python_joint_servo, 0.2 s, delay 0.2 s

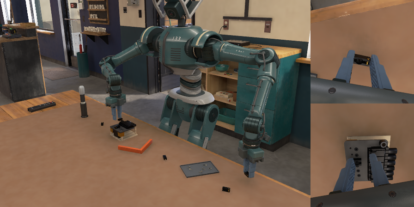R joints 58 36 -81 107 63 -88 148, 399 -121 106, 0 0 -100, -98 -20 0, 27. L joints 73 93 -119 80 101 -45 -41, 247 623 40, 0 0 -100, 39 92 0, 28. Torso joints 454. Base. Camera 1211 1233 722, -59 -74 -33, -77 63 -3
right.servo_j([1.019, 0.624, -1.406, 1.862, 1.096, -1.542, 2.575])
right.gripper.move(0.027)
left.servo_j([1.274, 1.622, -2.084, 1.398, 1.768, -0.781, -0.709])
left.gripper.move(0.028)
torso.move(0.454)
base.move(0.000, 0.000, 0.000)

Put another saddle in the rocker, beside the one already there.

right.servo_j([1.039, 0.791, -1.449, 2.019, 1.125, -1.504, 2.283])
left.servo_j([1.290, 1.675, -1.970, 1.724, 1.481, -0.897, -0.453])
left.gripper.move(0.000)
torso.move(0.455)
